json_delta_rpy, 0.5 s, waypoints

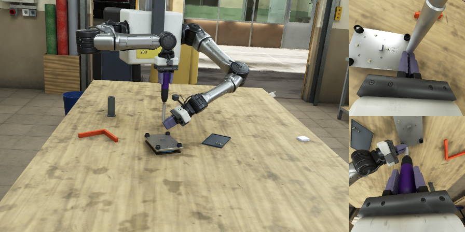R 479 -93 283, 0 1 -100, -5 -100 -1, 32. L 479 -74 77, -4 -84 -54, -100 4 1, 3. Base. Camera 1943 -690 633, -87 39 -31, 39 92 6

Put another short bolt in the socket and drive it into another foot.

{"right": {"position": {"x": 2.9, "y": -0.9, "z": -0.1}, "rotation": {"roll": 0.1, "pitch": 0.0, "yaw": -1.2}, "grip": 0.00}, "left": {"position": {"x": 0.5, "y": 0.0, "z": 0.8}, "rotation": {"roll": -0.1, "pitch": 0.0, "yaw": 0.0}, "grip": 0.01}, "base": {"forward": -0.1, "left": -0.1, "turn_left": 0.0}}
